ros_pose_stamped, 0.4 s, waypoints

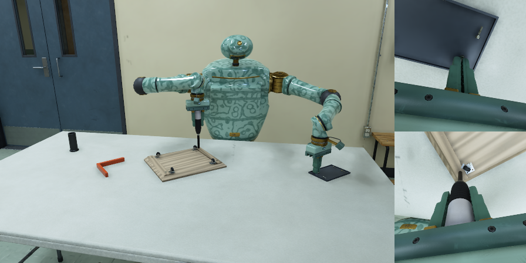R 375 -191 155, 0 0 -100, 27 -96 0, 31. L 601 335 15, 0 0 -100, 61 -79 0, 2. Base. Camera 1825 -62 578, -95 -9 -30, -9 100 -2
right_pose: {position: {x: 0.3753, y: -0.1906, z: 0.1547}, orientation: {x: -0.991, y: -0.134, z: -0.001, w: 0.002}}
right_gripper: {position: 0.0310}
left_pose: {position: {x: 0.6008, y: 0.3345, z: 0.0155}, orientation: {x: -0.947, y: -0.321, z: 0.001, w: 0.001}}
left_gripper: {position: 0.0015}
base: {forward: 0.0000, left: 0.0000, turn_left: 0.000}

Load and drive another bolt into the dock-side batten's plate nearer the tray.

right_pose: {position: {x: 0.3751, y: -0.1911, z: 0.1752}, orientation: {x: -0.991, y: -0.134, z: 0.001, w: 0.002}}
right_gripper: {position: 0.0008}
left_pose: {position: {x: 0.6020, y: 0.3336, z: 0.0184}, orientation: {x: -0.947, y: -0.321, z: 0.001, w: 0.002}}
left_gripper: {position: 0.0003}
